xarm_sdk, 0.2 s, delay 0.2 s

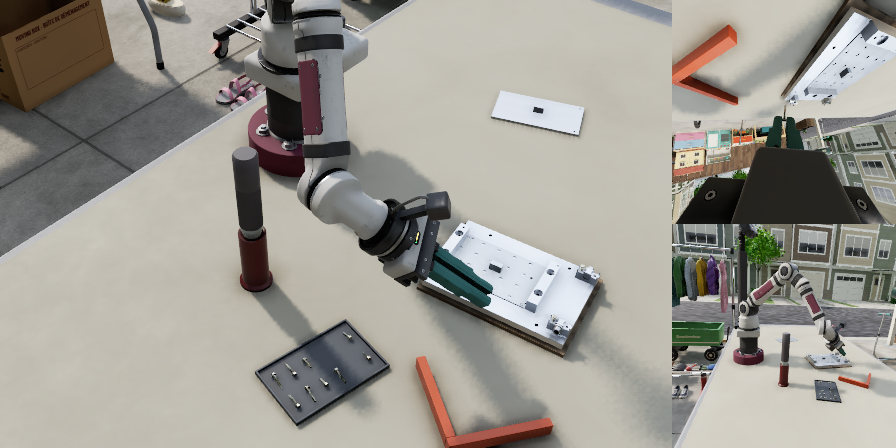R 466 -183 112, 63 45 -63, -40 89 23, 6. Camera 716 -785 821, -45 57 -69, 77 63 1
arm.set_servo_cartesian([465.9, -183.2, 111.7, 159.7, 47.8, -171.4])
arm.set_gripper_position(64)

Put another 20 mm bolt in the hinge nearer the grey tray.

arm.set_servo_cartesian([525.1, -124.4, 98.5, 160.2, 72.0, -155.7])
arm.set_gripper_position(0)
